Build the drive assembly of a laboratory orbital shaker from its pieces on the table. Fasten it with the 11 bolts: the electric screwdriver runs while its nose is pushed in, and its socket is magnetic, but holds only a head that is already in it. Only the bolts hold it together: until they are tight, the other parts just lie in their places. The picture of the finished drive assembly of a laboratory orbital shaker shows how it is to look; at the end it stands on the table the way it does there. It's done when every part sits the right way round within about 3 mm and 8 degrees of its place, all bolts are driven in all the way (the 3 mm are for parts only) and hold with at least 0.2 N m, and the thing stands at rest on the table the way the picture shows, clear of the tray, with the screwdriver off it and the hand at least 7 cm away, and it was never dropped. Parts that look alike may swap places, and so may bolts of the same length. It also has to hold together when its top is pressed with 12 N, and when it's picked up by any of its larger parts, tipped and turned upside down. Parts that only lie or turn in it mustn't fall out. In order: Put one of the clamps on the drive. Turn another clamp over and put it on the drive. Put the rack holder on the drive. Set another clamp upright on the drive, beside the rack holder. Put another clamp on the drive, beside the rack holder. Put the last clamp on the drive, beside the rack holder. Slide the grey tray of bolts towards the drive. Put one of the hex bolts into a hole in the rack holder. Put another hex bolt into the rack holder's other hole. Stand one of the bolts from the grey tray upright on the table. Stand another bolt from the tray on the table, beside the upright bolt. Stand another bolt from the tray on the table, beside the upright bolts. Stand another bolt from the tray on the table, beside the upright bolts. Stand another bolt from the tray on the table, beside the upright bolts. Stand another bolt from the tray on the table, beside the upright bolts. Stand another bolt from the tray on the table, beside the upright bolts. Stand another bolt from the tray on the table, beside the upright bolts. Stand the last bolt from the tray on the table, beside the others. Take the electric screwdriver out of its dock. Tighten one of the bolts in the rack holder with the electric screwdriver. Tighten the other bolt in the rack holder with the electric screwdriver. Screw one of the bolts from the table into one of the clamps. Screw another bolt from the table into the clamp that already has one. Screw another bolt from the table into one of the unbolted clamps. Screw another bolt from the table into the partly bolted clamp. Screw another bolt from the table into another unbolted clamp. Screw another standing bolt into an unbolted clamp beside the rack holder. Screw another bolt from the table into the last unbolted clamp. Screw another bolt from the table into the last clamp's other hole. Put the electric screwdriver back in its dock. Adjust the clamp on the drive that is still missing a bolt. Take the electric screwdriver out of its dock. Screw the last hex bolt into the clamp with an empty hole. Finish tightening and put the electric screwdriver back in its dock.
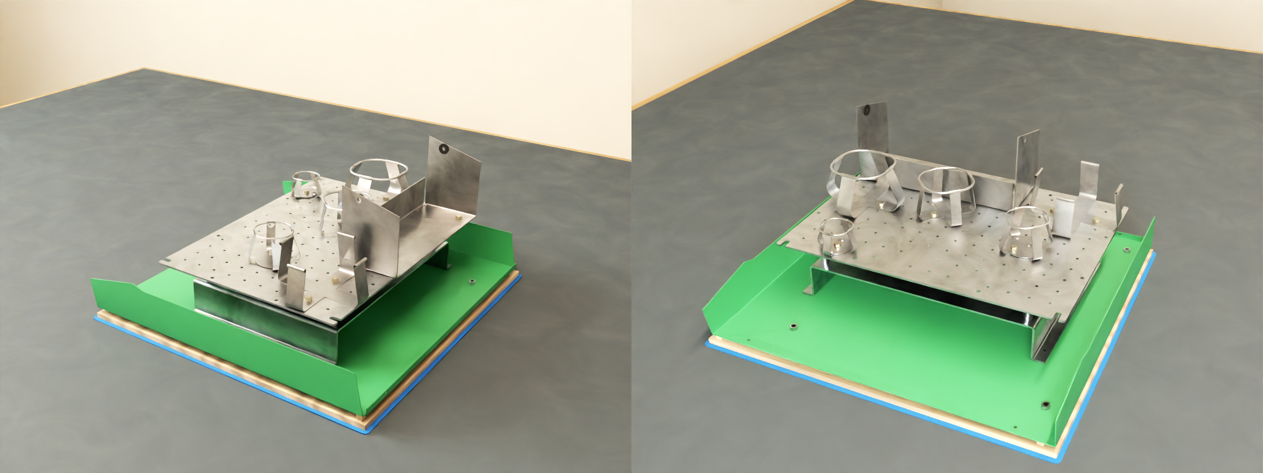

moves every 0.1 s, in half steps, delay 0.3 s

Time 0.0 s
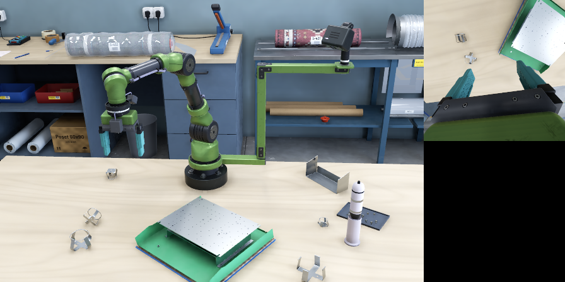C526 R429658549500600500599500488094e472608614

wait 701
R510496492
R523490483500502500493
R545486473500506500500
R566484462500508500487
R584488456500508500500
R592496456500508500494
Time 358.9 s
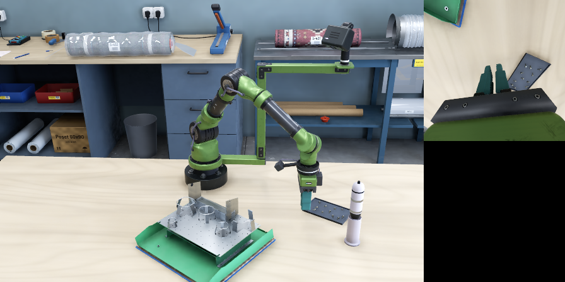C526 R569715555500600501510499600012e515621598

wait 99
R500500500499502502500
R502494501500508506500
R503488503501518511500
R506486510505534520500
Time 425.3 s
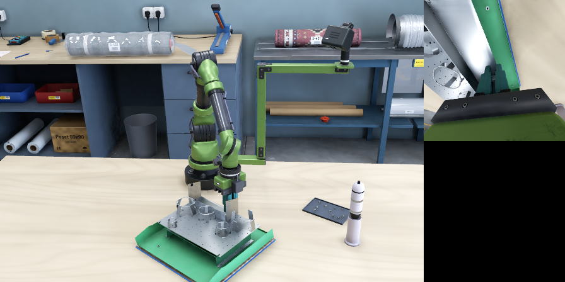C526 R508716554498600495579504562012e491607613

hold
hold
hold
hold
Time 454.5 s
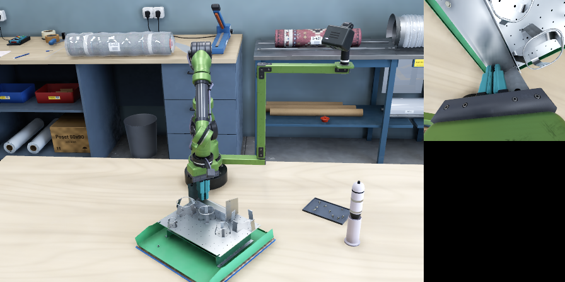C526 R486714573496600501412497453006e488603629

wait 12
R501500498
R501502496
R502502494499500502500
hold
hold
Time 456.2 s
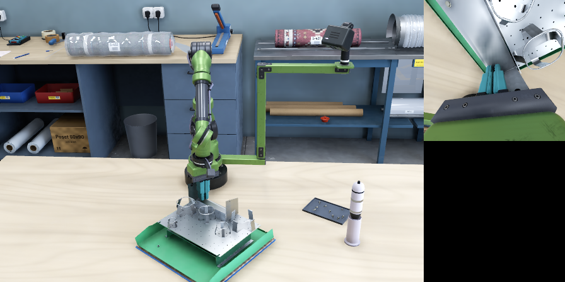C526 R486714573496600501412497453006e488603629

hold
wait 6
R499500502498500501500
hold
hold
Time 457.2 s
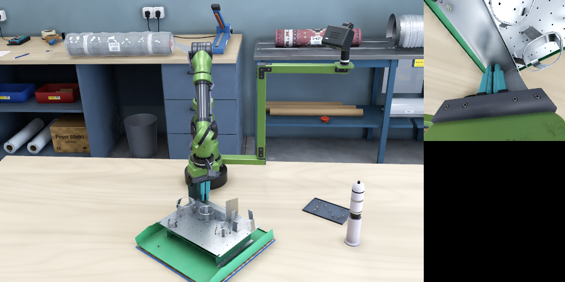C526 R486714572495600501412496453006e489603628

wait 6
R500506500
R500512500
R500512500
R500508500
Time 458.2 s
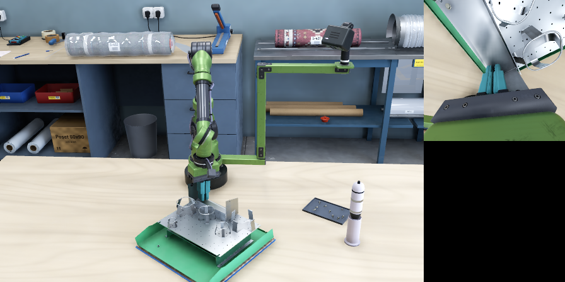C526 R486714572495600500412495453006e488603629

hold
hold
hold
hold
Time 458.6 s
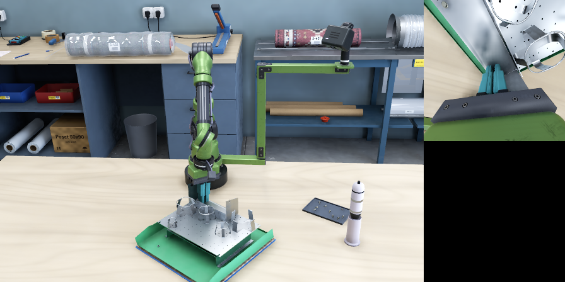C526 R486716572495600500412495453006e489604627

hold
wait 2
R500504500500500500515
R500504500500500500505
hold
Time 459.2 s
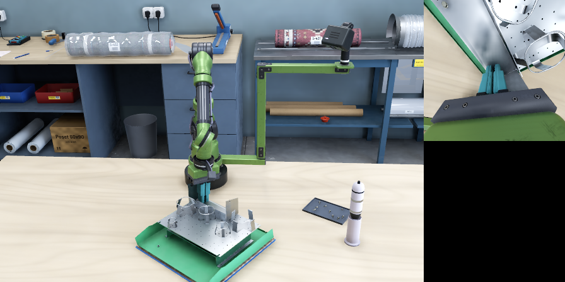C526 R486716572495600500412495453006e489604627

hold
hold
hold
hold
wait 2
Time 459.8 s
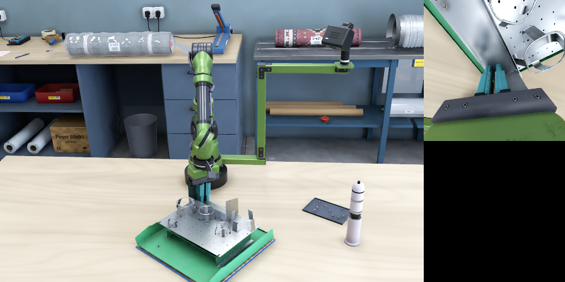C526 R486716572495600500412495453011e489604627

hold
hold
hold
hold
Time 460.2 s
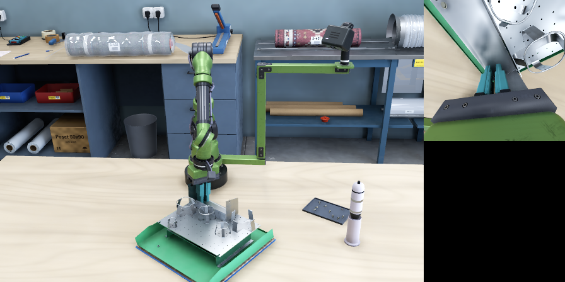C526 R486716572495600500412495453011e489604627

hold
hold
hold
hold
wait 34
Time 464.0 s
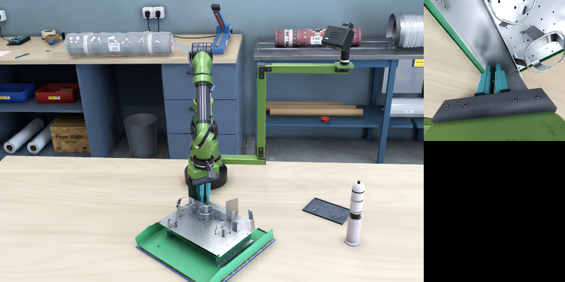C526 R486716572495600500412495453011e489604627

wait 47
R502500501
R501490502
R502472501
R503446497498494499500
R508426492499484498500
R516414486497468495500
R526416480493452494500
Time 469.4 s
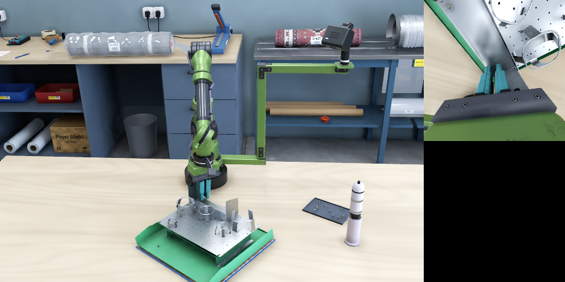C526 R486712572495600500412495453011e488603629

R537438477492440492500
R544464475492432490500
R547484471493428488500
R547496471493428486504
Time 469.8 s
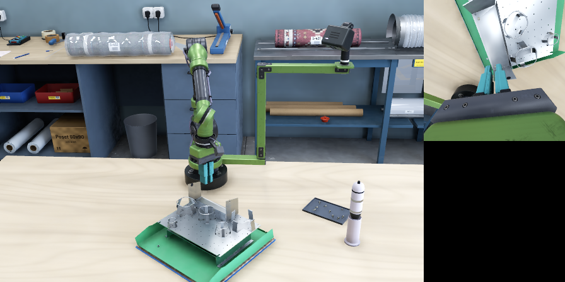C526 R490694569499600495428496431011e484603640

R549500472495428486500
R550498474498428485500
R550498476500428485500
R547500478502426486500
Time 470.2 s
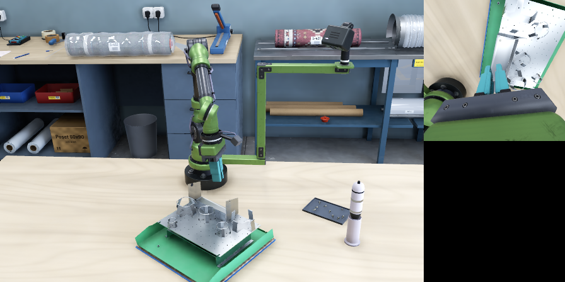C526 R500691563512599493472496404011e485603638

R547500478504426485500
R547500478504426485500
R544502483506428487500
R545504487509428488503
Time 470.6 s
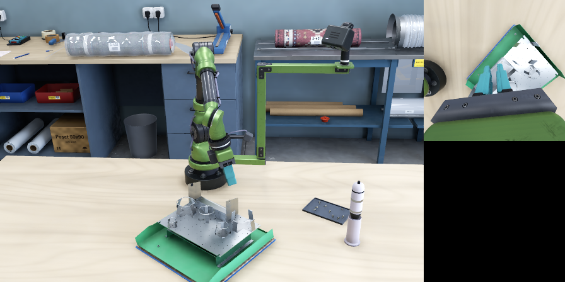C526 R511691558523597504525498403015e490603628

R543506493511426489500
R542508497511426490500
R541512503512428493500
R539518508512428495496
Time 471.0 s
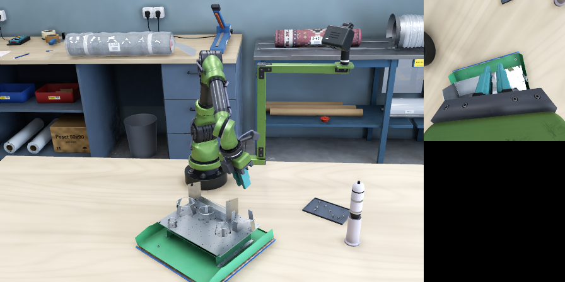C526 R521691554525594523571498430015e496607614

R540520513514428495500
R540520513515428498500e542538458
R540520513515428500500
R539518510514426502500
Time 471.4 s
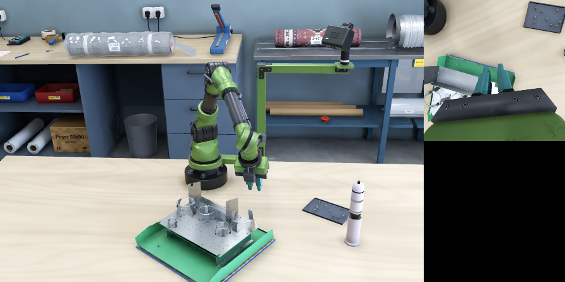C526 R529694555512590542597498477016e501614602

R537518508514426504500
R537520508513428506500
R538520506512428507500
R538518504510428509500
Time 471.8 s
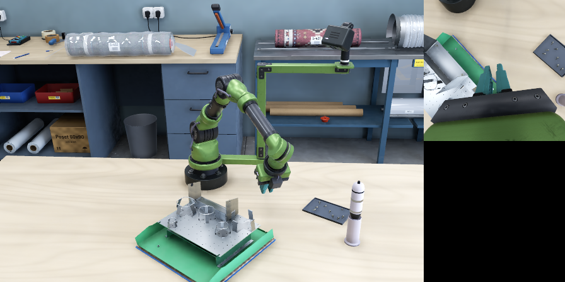C526 R538698557485584551595499531014e511622593

R540518505510428511500
R542520505507428512504
R542522505507428514500
R544520508505426514500
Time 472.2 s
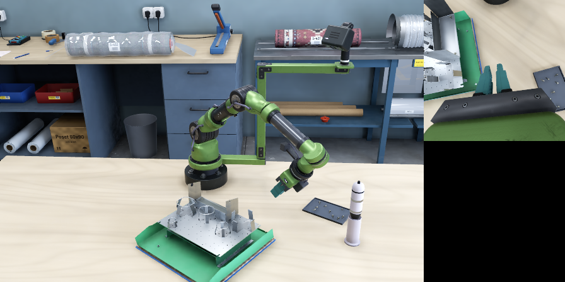C526 R546702558454578542566499575014e522632590

R546518506503426513500e544520530
R549516503500428515497e530518518
R553518504498428514500e524516513
R555516504496428514500e517512513
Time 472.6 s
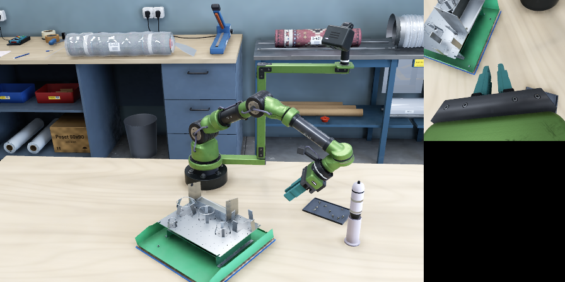C526 R556707560431571513518499598018e535639595

R557516505494428513500e514510510
R559516505493428512500e509508505
R561518506491428512500e505510497
R563518504491428510500e502510494
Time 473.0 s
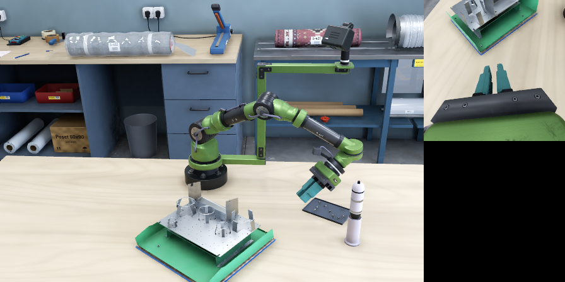C526 R567710561427563473465499594016e541642598

R564522507490428508500e500512492
R565530511488428507500e502514492
R562544517488432505500
R555556519489442503500
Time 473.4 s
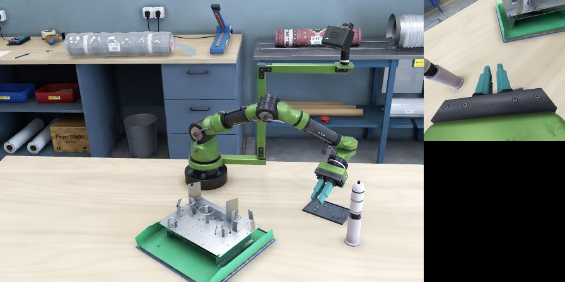C526 R580714562447554435422500562016e543645599

R535552516493462502500
R516540509496484499500
R506522502
R500506500500500500500e500508494
